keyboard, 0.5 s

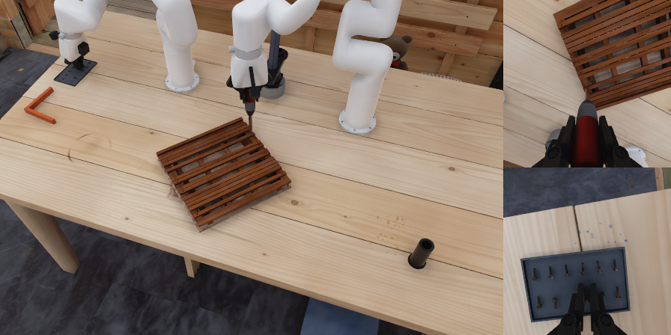R -669 1085 1375, -18 98 11, 48 -1 87, 8. L -13 900 995, 2 100 0, -99 1 -16, 32. Camera 1122, -1 78 62, 100 1 0

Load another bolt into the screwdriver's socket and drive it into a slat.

R> f5 x8 L> f7 x32
